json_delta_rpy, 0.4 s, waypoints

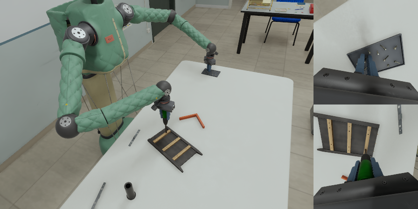R 649 -257 162, 0 0 -100, -100 0 0, 31. L 674 587 15, 0 0 -100, 79 -62 0, 9. Camera 1070 -1028 1011, -40 65 -65, 88 46 -8

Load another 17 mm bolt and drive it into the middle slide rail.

{"right": {"position": {"x": -0.1, "y": 0.6, "z": -3.7}, "grip": 0.00}, "left": {"position": {"x": -0.3, "y": 0.2, "z": -0.9}}}
